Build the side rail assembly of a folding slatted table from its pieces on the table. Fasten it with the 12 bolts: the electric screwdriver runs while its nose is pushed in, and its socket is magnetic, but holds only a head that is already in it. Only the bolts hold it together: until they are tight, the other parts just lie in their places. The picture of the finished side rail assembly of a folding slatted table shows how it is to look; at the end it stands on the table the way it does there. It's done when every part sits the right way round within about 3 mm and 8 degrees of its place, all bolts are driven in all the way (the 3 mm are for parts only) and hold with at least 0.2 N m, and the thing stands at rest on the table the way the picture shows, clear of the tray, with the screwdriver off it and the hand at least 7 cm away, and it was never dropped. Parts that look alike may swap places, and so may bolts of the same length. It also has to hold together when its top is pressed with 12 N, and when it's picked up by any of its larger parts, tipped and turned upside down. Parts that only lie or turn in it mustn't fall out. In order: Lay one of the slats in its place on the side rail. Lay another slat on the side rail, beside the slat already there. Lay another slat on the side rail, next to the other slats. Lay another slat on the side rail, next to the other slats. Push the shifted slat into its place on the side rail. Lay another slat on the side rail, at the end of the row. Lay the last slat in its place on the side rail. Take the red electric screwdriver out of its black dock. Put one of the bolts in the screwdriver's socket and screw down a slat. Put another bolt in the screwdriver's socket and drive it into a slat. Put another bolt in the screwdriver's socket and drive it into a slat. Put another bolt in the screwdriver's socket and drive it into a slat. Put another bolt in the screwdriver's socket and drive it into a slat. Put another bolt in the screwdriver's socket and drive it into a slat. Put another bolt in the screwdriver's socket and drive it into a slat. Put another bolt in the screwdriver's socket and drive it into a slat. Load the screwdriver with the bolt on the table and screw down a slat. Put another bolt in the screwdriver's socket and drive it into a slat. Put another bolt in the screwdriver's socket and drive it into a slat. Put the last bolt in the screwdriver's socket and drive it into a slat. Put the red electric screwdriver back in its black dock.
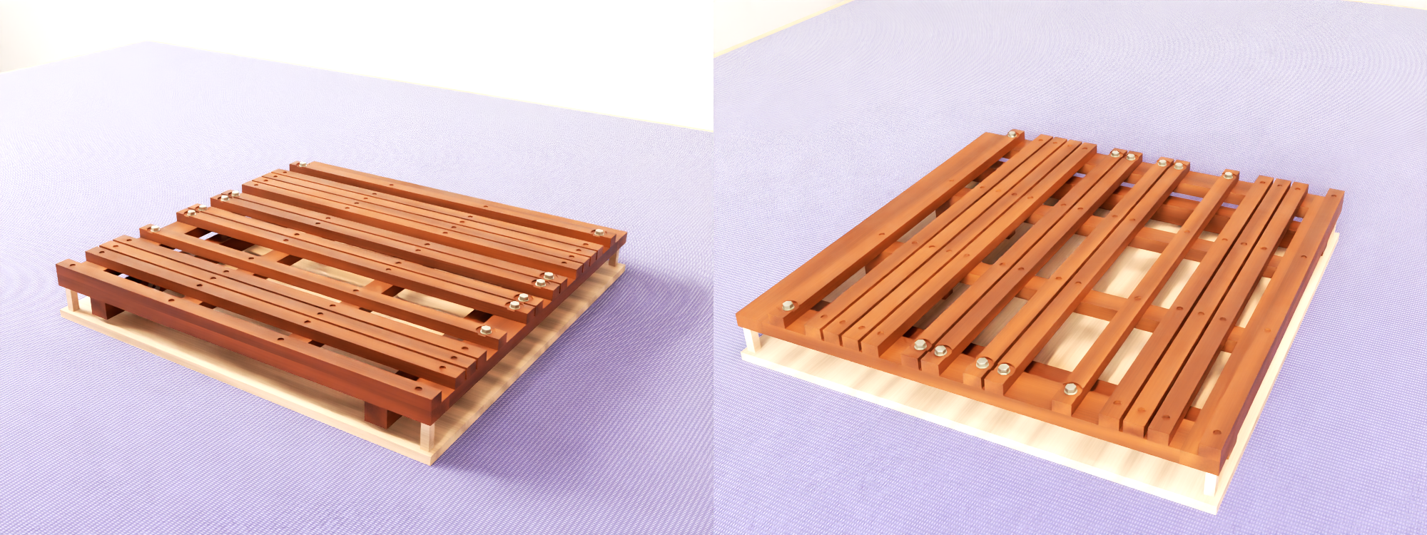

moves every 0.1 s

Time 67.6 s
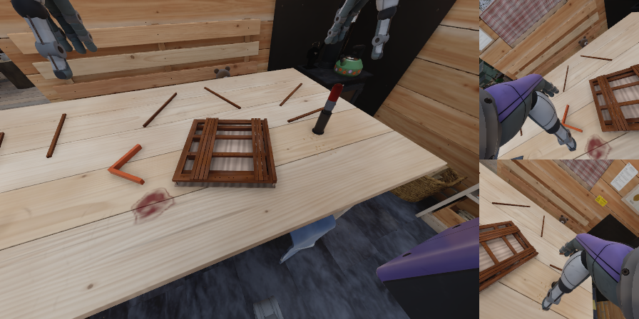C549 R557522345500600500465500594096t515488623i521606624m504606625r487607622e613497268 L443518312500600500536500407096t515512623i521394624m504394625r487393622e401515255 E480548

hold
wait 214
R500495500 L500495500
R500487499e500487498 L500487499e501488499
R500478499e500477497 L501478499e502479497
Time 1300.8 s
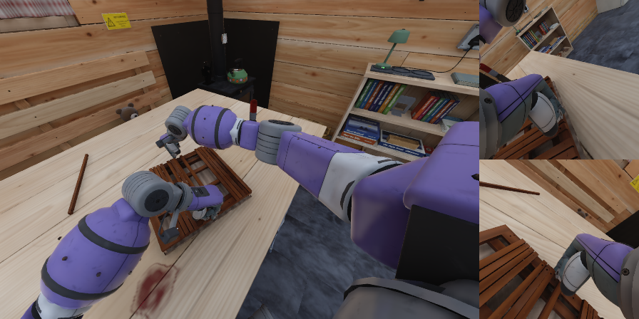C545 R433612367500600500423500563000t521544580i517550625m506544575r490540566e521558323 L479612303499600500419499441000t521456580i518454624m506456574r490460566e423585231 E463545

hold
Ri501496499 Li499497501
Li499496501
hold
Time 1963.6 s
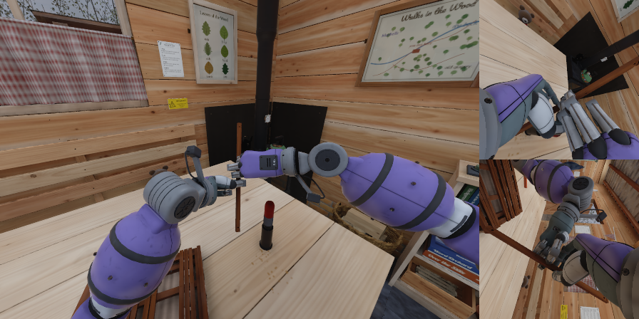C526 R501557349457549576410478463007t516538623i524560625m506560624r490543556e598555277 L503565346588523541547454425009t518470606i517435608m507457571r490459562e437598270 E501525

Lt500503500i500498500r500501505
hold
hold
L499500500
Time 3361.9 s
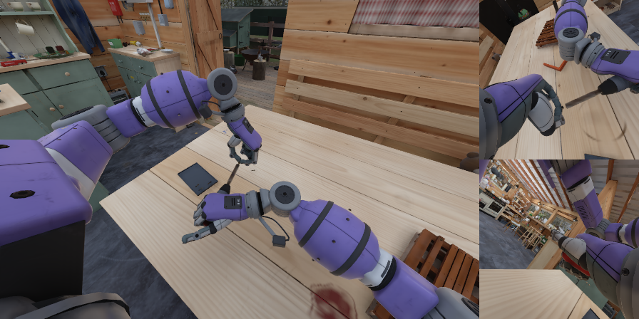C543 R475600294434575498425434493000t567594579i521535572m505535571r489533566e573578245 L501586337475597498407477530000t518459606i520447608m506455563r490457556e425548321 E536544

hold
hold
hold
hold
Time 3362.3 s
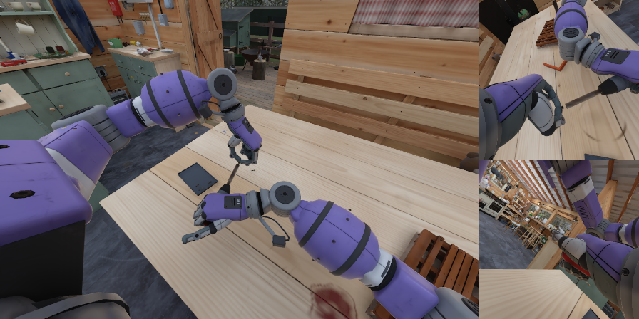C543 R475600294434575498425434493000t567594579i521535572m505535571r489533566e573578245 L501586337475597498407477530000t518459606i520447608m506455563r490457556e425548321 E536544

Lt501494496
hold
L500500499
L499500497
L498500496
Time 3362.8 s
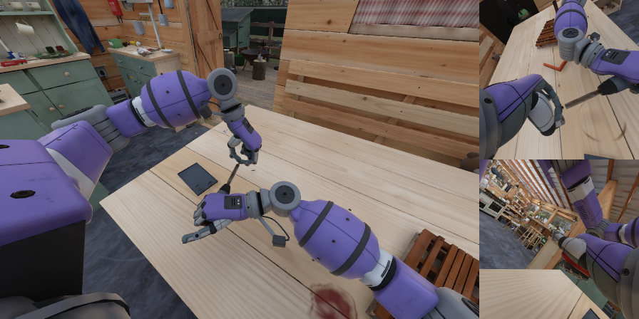C543 R475600294434575498425434493000t567594579i521535572m505535571r489533566e573578245 L501586336475597498407477530000t518459606i520447608m506455563r490457556e424548321 E536544

hold
L499500499
hold
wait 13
L499500499
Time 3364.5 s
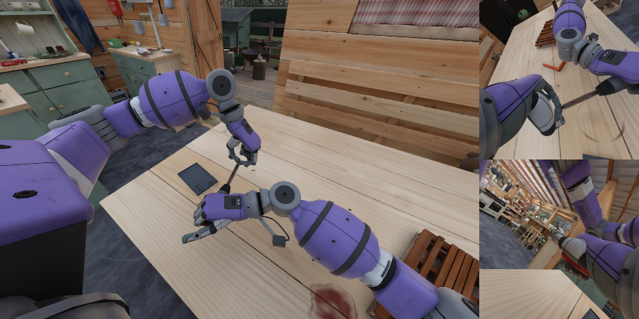C543 R475600294434575498425434493000t567594579i521535572m505535571r489533566e573578245 L500586336475597499407477530000t518459606i520447608m506455563r490457556e424548320 E536544

L499500498
L499500497
hold
hold
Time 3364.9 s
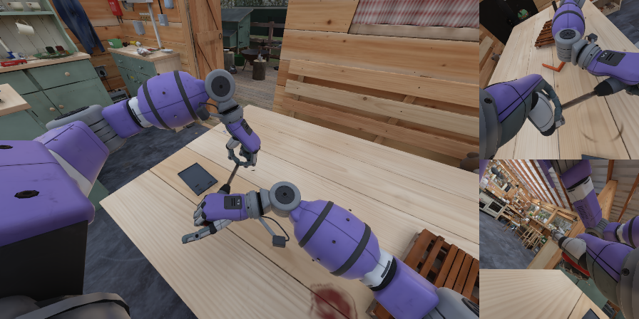C543 R475600294434575498425434493000t567594579i521535572m505535571r489533566e573578245 L500586335475597498407477530000t518459606i520447608m506455563r490457556e423548320 E536544

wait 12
Lt501496498i500503499
Lt500499500i500501500
Lt500501500i500499500
Lt500502500i500498500
Lt500503500i500497500
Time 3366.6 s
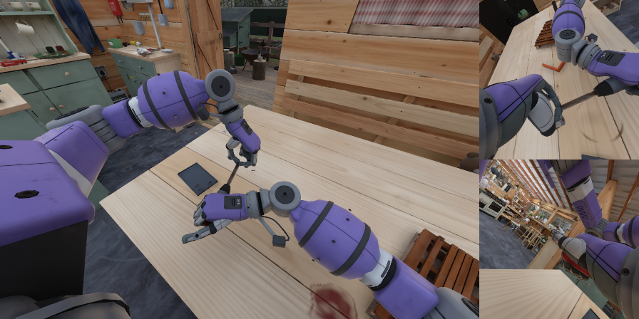C543 R475600294434575498425434493000t567594579i521535572m505535571r489533566e573578245 L500586335475597498407477530000t518461606i520446608m506455563r490457556e423548320 E536544

Lt500503500i500497500
hold
Li500498500m500501503r500501503
Lt500503500i499496500m500501506r500502506
Lt500504500i499496500r500503507
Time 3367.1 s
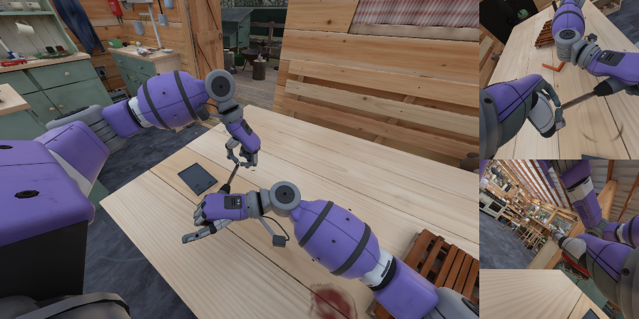C543 R475600294434575498425434493000t567594579i521535572m505535571r489533566e573578245 L500586335475597498407477530000t518463606i519442608m506456566r490458559e423548320 E536544

Li499497500m500500506r500502506
Lm500500506r500501504
hold
hold
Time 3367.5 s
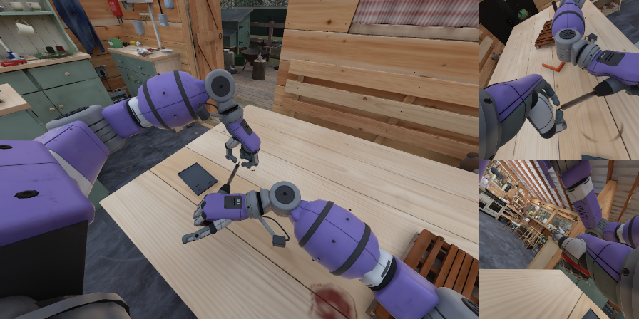C543 R475600294434575498425434493000t567594579i521535572m505535571r489533566e573578245 L500586335475597498407477530004t518467606i518439608m506456573r490460565e423548320 E536544

hold
Lr500500501
hold
hold
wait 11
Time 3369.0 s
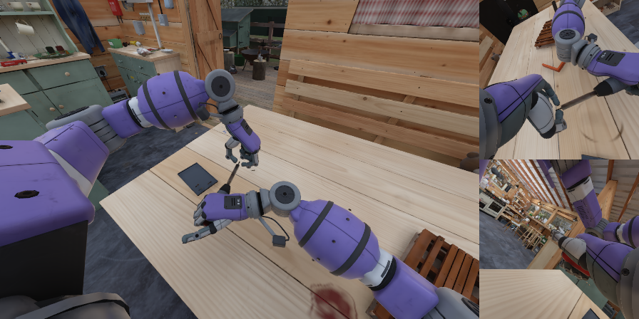C543 R475600294434575498425434493000t567594579i521535572m505535571r489533566e573578245 L500586335475597499407477530004t518467606i518439608m506456574r490460566e423548320 E536544

hold
hold
hold
hold
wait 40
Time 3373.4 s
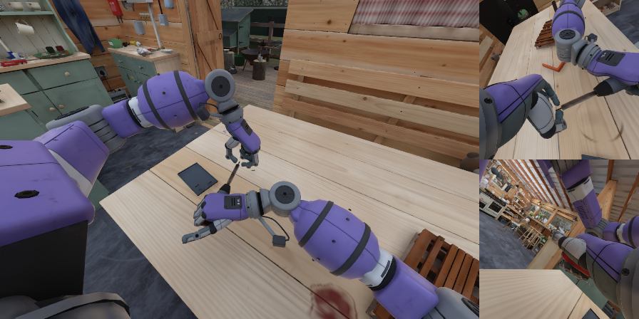C543 R475600294434575498425434493000t567594579i521535572m505535571r489533566e573578245 L500586335475597499407477530004t518467606i518439608m506456574r490460566e423548320 E536544

hold
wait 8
R499499498 L501500503
R496500491 L503499509
R497500484500501500500 L507500509500499498500
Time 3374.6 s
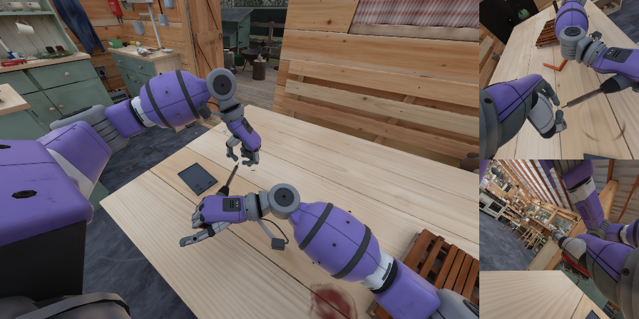C543 R474600292434575498425434494000t567594579i521535572m505535571r489533566e574579245 L501586337476597498407477530004t518467606i518439608m506456574r490460566e424548320 E536544

R505497477500505501500 L511503498501496494500
R516492474500511503500 L513506482502493490500
R529487474499516506500 L512508466503491487500e474496487
R539483475498519508500 L511508460502490487500
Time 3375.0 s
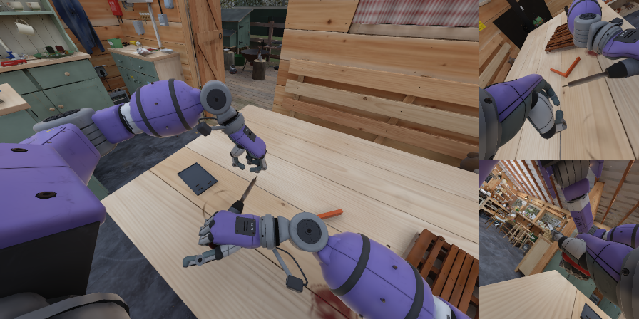C543 R482596282430571509430429508000t567594579i521535572m505535571r489533566e585580232 L507589328490600500402491519004t518467606i518439608m506456574r490460566e419548318 E536544

R543481477497520509500 L508506467501493489500
R544481478497519510500 L506503479500496492500
R544483478496519512500 L502502490500498496500
R543483478497518513500
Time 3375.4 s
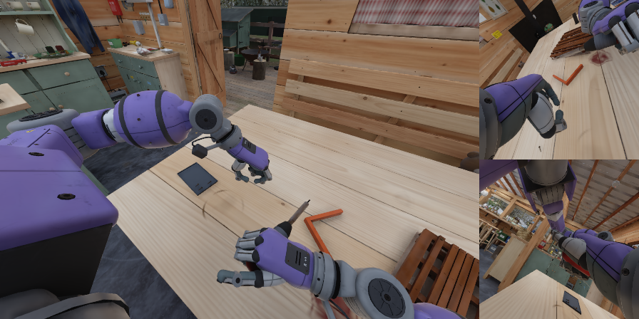C543 R501587273425560527447420530000t567594579i521535572m505535571r489533566e597579203 L509590321500600501401500514004t518467606i518439608m506456574r490460566e413546314 E536544

R543483478497517513500 L500500499
R542483478496516514500
R542483478495516516500 L500500500
R540484478496515516500
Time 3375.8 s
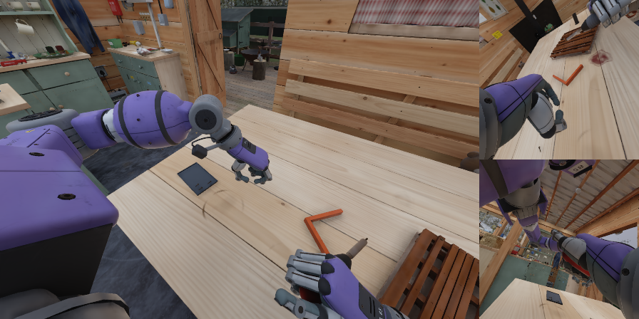C543 R518579264422546542474415545000t567594579i521535571m505535571r489533566e595576172 L509590320500600500401500514004t518467606i518439608m506456574r490460566e413546314 E536544

R541483478496514517500e479484441
R544483477496514518500
R544483478496512519500
R544484479496511520500
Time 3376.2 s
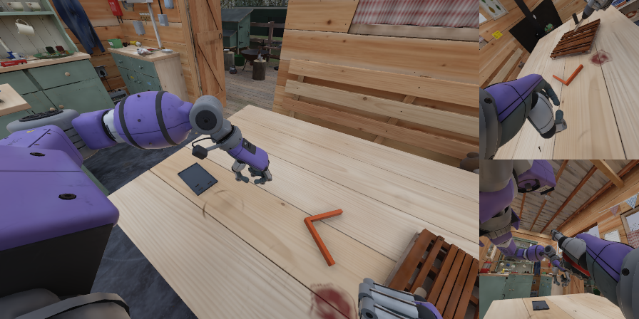C543 R537572255421528554506415553000t567594579i521535571m505535571r489533566e588567150 L509590321500600500401500514004t518467606i518439608m506456574r490460566e413546314 E536544

R545485480496511521500
R544486480496510521500e482480472
R544485480496508522500
R544484479496507522500
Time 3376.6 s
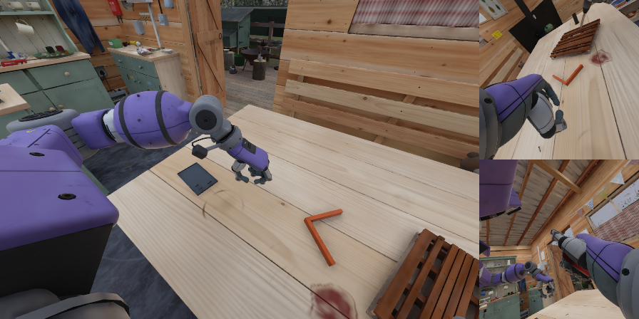C543 R555565247422508563537426556000t567594579i521535571m505535571r489533566e581557138 L509590320500600500401500514004t518467606i518439608m506456574r490460566e413546314 E536544

R543484480496506522500
R543484479496505523500
R544483478496504524500
R544483478497503523500
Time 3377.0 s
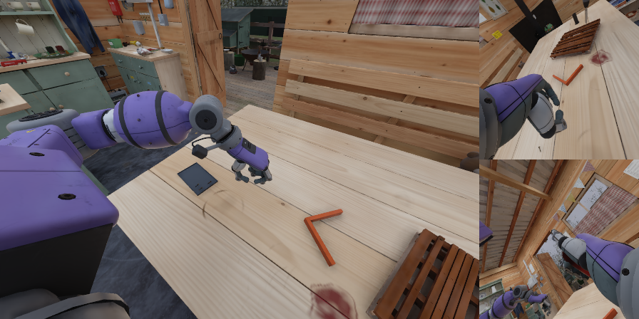C543 R572557239427488567562447558000t567594579i521535571m505535571r489533566e575550131 L509590321500600500401500514004t518467606i518439608m506456574r490460566e413546314 E536544

R544483478497502523500
R541488479498500522500i500500495
R536499481498500519500
R528510485499500514500
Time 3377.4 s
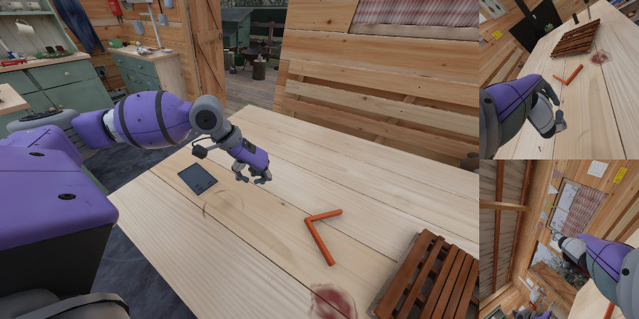C543 R588553231433470568574469560000t567594579i521534571m505535571r489533566e572545128 L509590321500600500401500514004t518467606i518439608m506456574r490460566e413546314 E536544

R515519492500500508500
R505523497
R501521500
R501515500
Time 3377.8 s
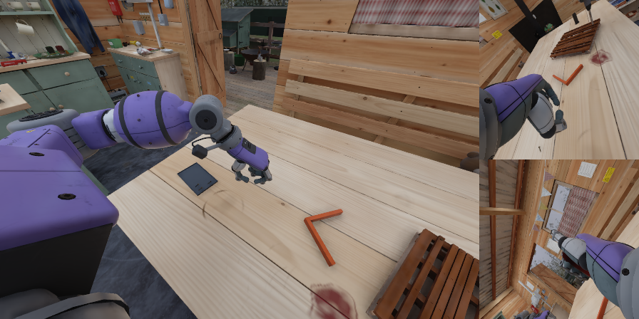C543 R590562230434466567575473560000t567594579i521534571m505535571r489533566e576547130 L509590320500600500401500514004t518467606i518439608m506456574r490460566e413546314 E536544

R500508500
hold
R500500500499500500500
R500499500
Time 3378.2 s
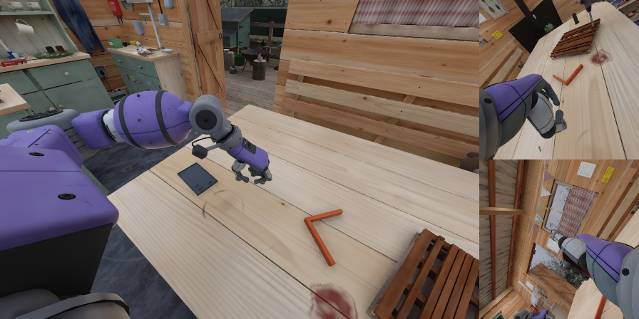C543 R591563230434466567575473560000t567594579i521534571m505535571r489533566e576547131 L509590321500600500401500514004t518467606i518439608m506456574r490460566e413546314 E536544

hold
R500500500499500499500
R500500500
hold
hold
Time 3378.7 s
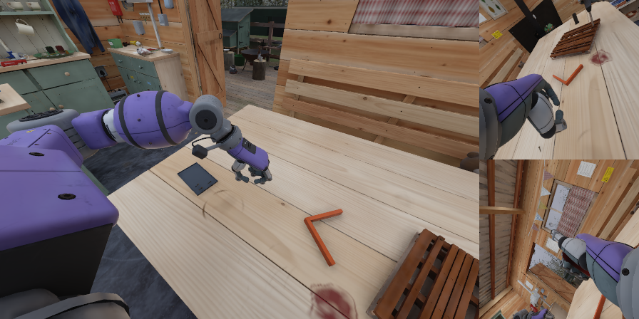C543 R591563230434467568575473560000t567594579i521534571m505535571r489533566e576547131 L509590320500600500401500514004t518467606i518439608m506456574r490460566e413546314 E536544

E497500
E483501
E456504
E423508
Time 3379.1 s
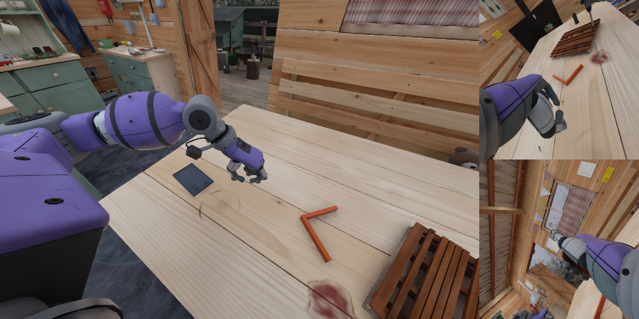C543 R588562231433467566574473561000t567594579i521534571m505535571r489533566e576546132 L505588320500600500401500512004t518467606i518439608m506456574r490460566e409545312 E532544

E392511
E367514
E351516
E346516
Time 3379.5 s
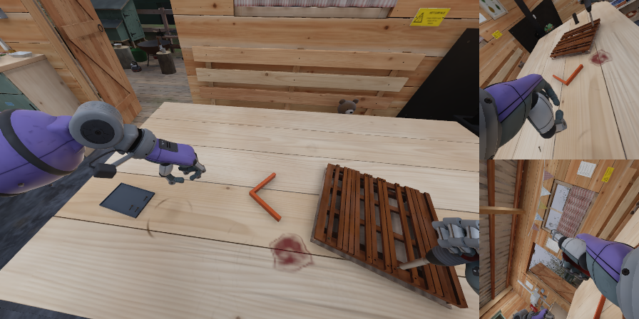C547 R576565267411467530540473588000t567594579i521534571m505535571r489533566e608549173 L462592311499600500406500467004t518467606i518439608m506456574r490460566e379549261 E503547

E351516
E369514
E396511
E429507
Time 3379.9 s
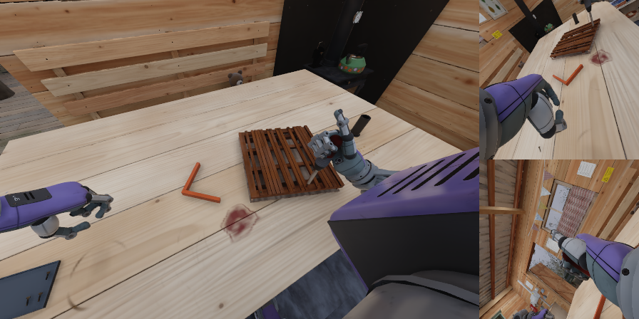C550 R540563311410467472480473594000t567594579i521534571m505535571r489533566e622546254 L422589279500600500443500418004t518467606i518439608m506456574r490460566e384546190 E470550

hold
hold
hold
hold
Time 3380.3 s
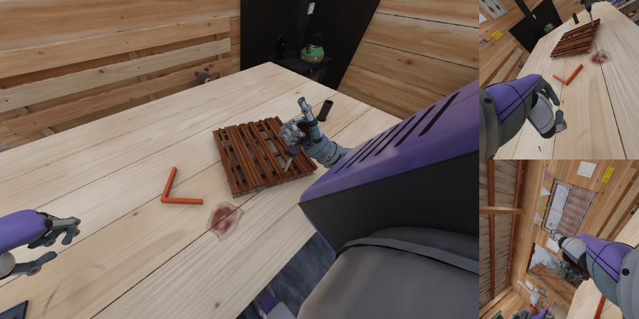C551 R522561318417467456463473589000t567594579i521534571m505535571r489533566e614545277 L413588264500600500460500409004t518467606i518439608m506456574r490460566e392544170 E462551

hold
hold
hold
hold
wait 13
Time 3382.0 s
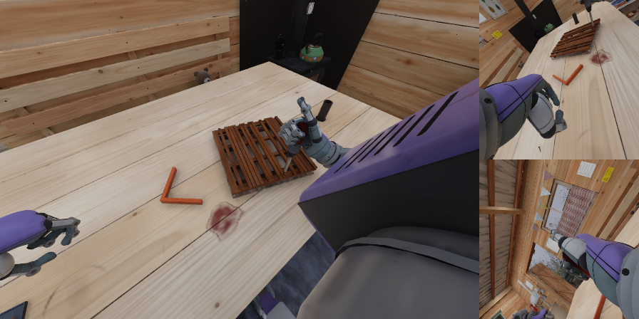C551 R522561318417467455463473589000t567594579i521534571m505535571r489533566e613545277 L412588264500600500460500408004t518467606i518439608m506456574r490460566e392544170 E462551

hold
hold
hold
hold
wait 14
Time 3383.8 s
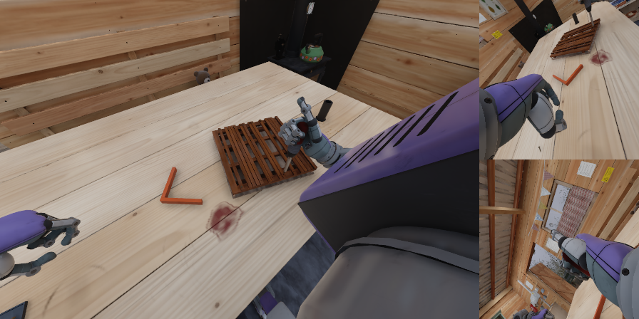C551 R522561318417467455463473589000t567594579i521534571m505535571r489533566e613545277 L412588264500600500460500408004t518467606i518439608m506456574r490460566e392544170 E462551

hold
hold
hold
hold
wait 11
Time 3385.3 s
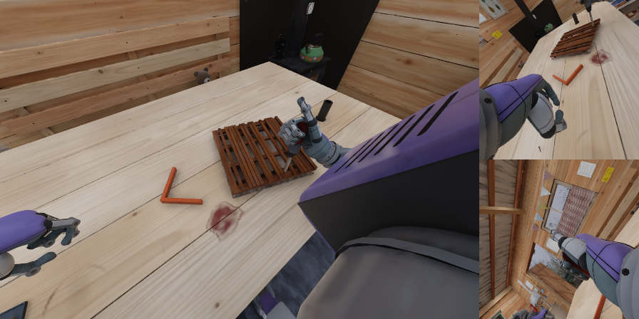C551 R522561318417467455463473589000t567594579i521534571m505535571r489533566e613545277 L412588264500600500460500408004t518467606i518439608m506456574r490460566e392544170 E462551

hold
hold
hold
hold
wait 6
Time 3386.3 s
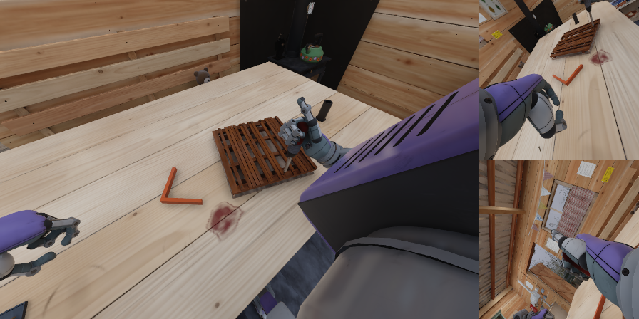C551 R522561318417467455463473589000t567594579i521534571m505535571r489533566e613545277 L412588264500600500460500408004t518467606i518439608m506456574r490460566e392544170 E462551

hold
hold
hold
hold
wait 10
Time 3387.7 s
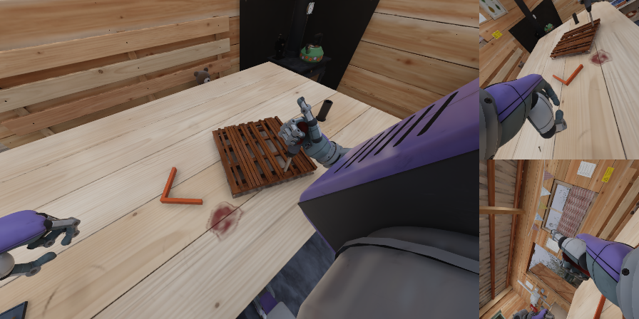C551 R522561318417467455463473589000t567594579i521534571m505535571r489533566e613545277 L412588264500600500460500408004t518467606i518439608m506456574r490460566e392544170 E462551

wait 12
Ri500500495
hold
hold
hold
hold
hold
hold
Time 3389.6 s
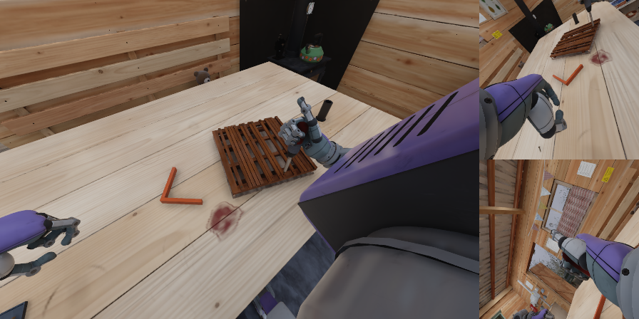C551 R522561318417467455463473589000t567594579i521534571m505535571r489533566e613545277 L412588264500600500460500408004t518467606i518439608m506456574r490460566e392544170 E462551

hold
hold
hold
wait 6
R500502499
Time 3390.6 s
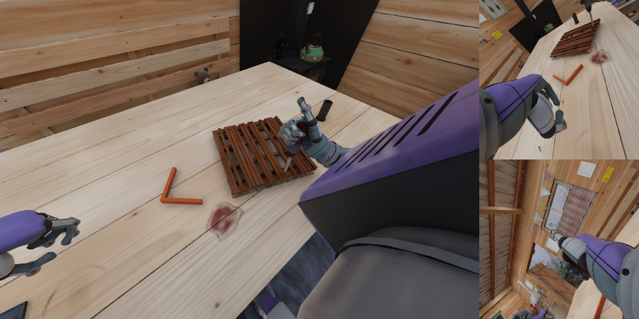C551 R522561318417467455463473589000t567594579i521534571m505535571r489533566e613545277 L412588264500600500460500408004t518467606i518439608m506456574r490460566e392544170 E462551

R500505499
R500504500
hold
hold
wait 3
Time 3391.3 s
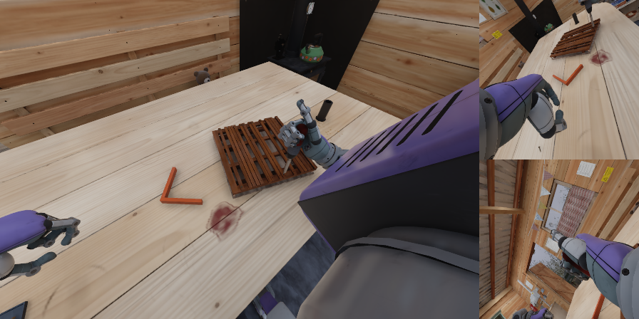C551 R522563318417467455463473589000t567594579i521534571m505535571r489533566e613546277 L412588264500600500460500408004t518467606i518439608m506456574r490460566e392544170 E462551

hold
hold
hold
hold
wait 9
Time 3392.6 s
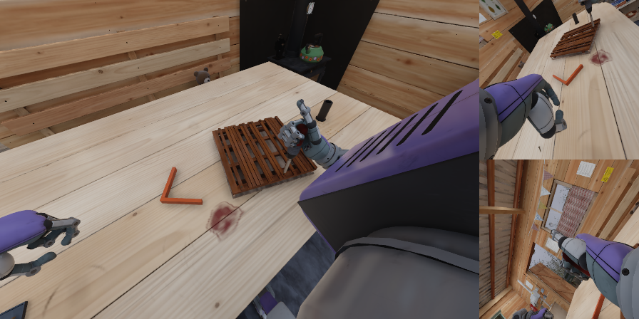C551 R522563318417467455463473589000t567594579i521534571m505535571r489533566e613546277 L412588264500600500460500408004t518467606i518439608m506456574r490460566e392544170 E462551

hold
hold
hold
hold
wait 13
